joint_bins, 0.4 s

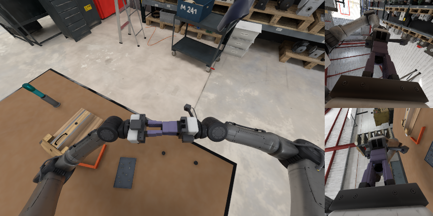R joints 55 48 -70 133 118 -15 -139, 359 -12 330, 0 100 0, 1 0 -100, 21. L joints 31 37 -42 133 98 -37 -35, 359 12 329, 0 -100 1, 100 0 1, 22. Torso joints 337. Base. Head 0 60. Camera 227 0 710, 50 0 -87, 0 -100 0

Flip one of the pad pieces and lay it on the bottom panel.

128 128 128 128 128 128 128 86 128 128 128 128 128 128 128 40 128 128 128 128 128 128
